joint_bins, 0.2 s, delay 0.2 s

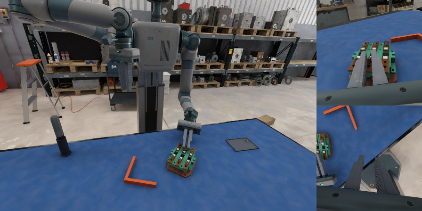R joints 112 50 -105 130 -78 82 127, 456 -230 338, 0 1 -100, -77 -64 0, 24. L joints -8 5 -17 107 -145 23 -32, 584 33 66, 85 -49 -19, -50 -87 3, 11. Torso joints 772. Base. Camera 1069 -253 551, -87 24 -44, 25 97 4

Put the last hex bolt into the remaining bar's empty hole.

128 128 128 128 128 128 128 48 128 129 127 127 130 125 128 51 128 128 128 128
